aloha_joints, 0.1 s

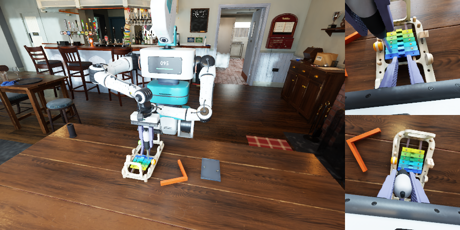R joints 87 13 -100 86 88 -80 74, 459 -16 141, -1 0 -100, -1 -100 0, 34. L joints 42 6 -91 100 2 -94 -89, 420 -48 44, 65 0 -76, -1 -100 0, 25. Torso joints 408. Base. Camera 1101 245 644, -88 -18 -45, -20 98 1
[0.741, 0.106, -1.591, 1.750, 0.035, -1.641, -1.551, 0.19, 1.524, 0.228, -1.742, 1.496, 1.543, -1.391, 1.284, 0.27, 0.408, 0.000, 0.000, 0.000]

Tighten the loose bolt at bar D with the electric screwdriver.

[0.740, 0.106, -1.591, 1.747, 0.039, -1.640, -1.552, 0.19, 1.534, 0.230, -1.733, 1.497, 1.552, -1.402, 1.281, 0.19, 0.408, 0.000, 0.000, 0.000]
